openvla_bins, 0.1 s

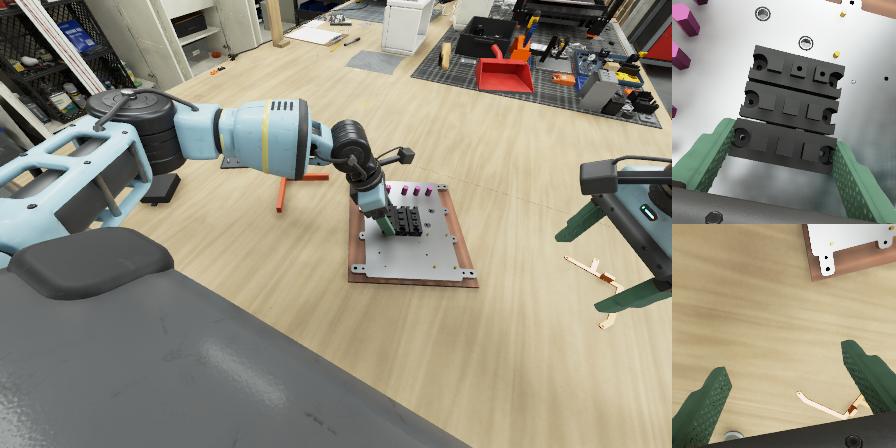R 327 55 326, 0 61 79, 6 -79 61, 91. L 119 -19 582, 47 56 69, -5 79 -61, 76. Base. Head 28 52. Camera 491, 0 -61 -79

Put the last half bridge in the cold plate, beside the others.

128 128 128 128 128 128 210 128 128 129 128 128 128 156 128 128 128 128 128
